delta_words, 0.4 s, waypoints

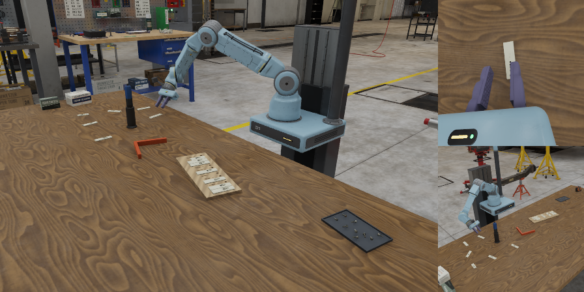R -304 497 1657, -44 65 -62, -81 0 58, 28. Base. Camera 551, 0 40 92, 100 0 0

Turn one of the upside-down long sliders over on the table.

R left 2 down 12 away 8 tipnear 1 cw 2 B500500500
